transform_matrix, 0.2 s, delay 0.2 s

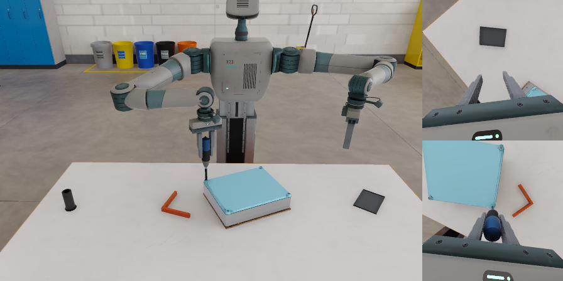R 460 -171 219, -1 -1 -100, 38 -93 0, 37. L 437 441 259, 0 -1 -100, 90 -43 0, 60. Base. Camera 1648 -142 896, -89 0 -46, 0 100 -1
right matrix: 0.926 0.378 -0.008 0.460 0.378 -0.926 -0.006 -0.171 -0.010 0.002 -1.000 0.219; gripper: 0.037
left matrix: 0.427 0.904 -0.002 0.437 0.904 -0.427 -0.006 0.441 -0.006 0.000 -1.000 0.259; gripper: 0.060
base: 0.000 0.000 0.000

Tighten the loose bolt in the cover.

right matrix: 0.926 0.378 -0.009 0.459 0.378 -0.926 -0.005 -0.171 -0.011 0.001 -1.000 0.216; gripper: 0.001
left matrix: 0.427 0.904 -0.002 0.437 0.904 -0.427 -0.006 0.440 -0.006 0.000 -1.000 0.259
base: 0.000 0.000 0.001
